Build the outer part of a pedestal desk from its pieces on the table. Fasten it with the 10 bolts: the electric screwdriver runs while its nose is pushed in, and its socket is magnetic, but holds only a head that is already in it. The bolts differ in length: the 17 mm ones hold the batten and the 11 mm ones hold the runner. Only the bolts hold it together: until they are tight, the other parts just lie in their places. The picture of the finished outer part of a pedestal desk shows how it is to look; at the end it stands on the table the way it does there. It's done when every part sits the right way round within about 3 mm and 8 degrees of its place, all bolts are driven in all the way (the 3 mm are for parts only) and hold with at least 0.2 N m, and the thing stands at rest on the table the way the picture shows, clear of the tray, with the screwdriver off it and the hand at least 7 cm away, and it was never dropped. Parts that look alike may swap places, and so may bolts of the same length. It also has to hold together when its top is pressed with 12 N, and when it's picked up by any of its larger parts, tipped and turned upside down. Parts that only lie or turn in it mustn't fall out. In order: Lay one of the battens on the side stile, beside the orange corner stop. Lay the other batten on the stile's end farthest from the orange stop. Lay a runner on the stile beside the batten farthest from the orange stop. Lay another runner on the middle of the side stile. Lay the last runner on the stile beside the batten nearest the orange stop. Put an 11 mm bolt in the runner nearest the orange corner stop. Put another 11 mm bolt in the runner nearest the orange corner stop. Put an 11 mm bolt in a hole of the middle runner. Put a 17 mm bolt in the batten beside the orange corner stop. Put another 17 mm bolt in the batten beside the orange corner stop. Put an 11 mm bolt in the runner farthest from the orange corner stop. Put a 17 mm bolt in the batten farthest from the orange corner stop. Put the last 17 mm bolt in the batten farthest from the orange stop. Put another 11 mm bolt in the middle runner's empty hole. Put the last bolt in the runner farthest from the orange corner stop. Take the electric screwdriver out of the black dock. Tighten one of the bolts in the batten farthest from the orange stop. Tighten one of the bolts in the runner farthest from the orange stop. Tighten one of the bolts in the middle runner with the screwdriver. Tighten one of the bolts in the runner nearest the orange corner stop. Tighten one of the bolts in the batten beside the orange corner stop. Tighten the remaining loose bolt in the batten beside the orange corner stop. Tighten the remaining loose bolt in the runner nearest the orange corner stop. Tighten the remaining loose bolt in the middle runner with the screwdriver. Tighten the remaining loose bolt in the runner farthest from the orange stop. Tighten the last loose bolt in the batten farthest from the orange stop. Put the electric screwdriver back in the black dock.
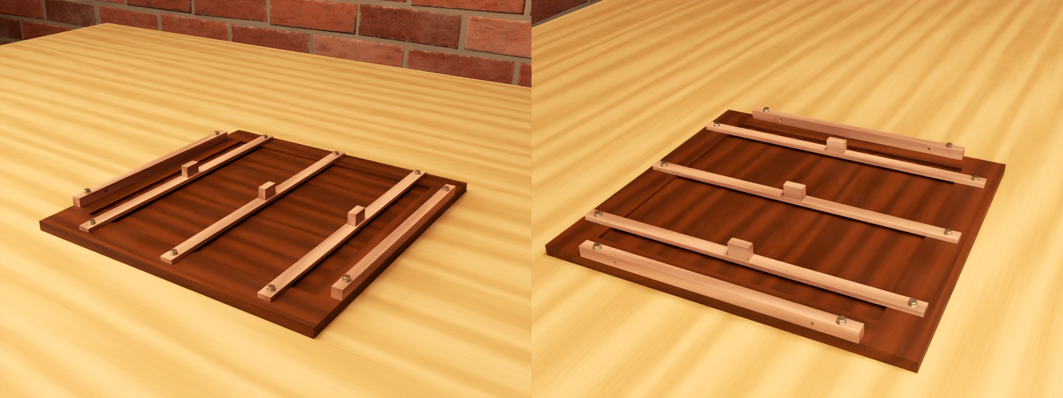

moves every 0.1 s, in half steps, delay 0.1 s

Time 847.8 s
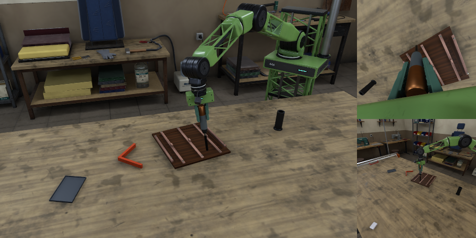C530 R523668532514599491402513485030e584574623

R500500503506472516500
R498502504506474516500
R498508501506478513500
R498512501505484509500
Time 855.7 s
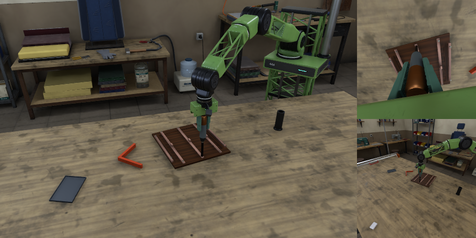C530 R523679532500600500408500460030e589577618

hold
hold
hold
hold
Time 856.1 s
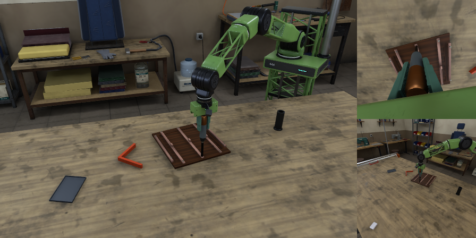C530 R523679532500600500408500460030e589577618

hold
hold
hold
hold
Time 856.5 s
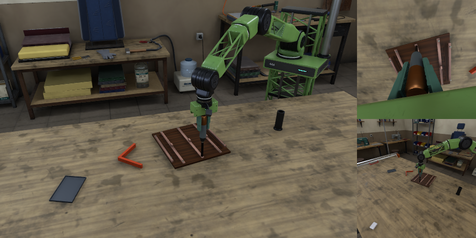C530 R523679532500600500408500460030e589577618

hold
hold
R498508501
R497506503499500498500
